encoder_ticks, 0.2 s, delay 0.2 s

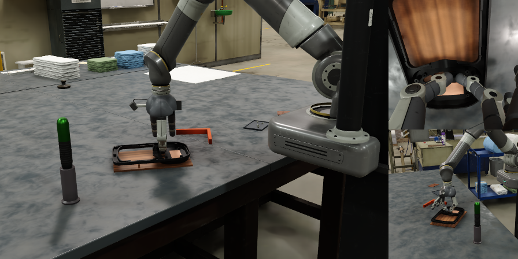R joints -26 41 -15 101 5 47 31, 595 141 43, -1 1 -100, 74 -67 -2, 4, tips 0 -13 175, 30 116 164, 0 15 178, -30 116 164. Torso joints 705. Base. Camera -512 1049 542, 69 -66 -30, -69 -72 -1
1753,2514,1877,3200,2099,2583,2404,4,0,-13,175,30,116,164,0,15,178,-30,116,164,705,0,0,2048

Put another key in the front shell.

1754,2516,1877,3203,2102,2578,2405,2,0,-11,175,30,115,164,0,14,177,-30,115,164,705,0,0,2048
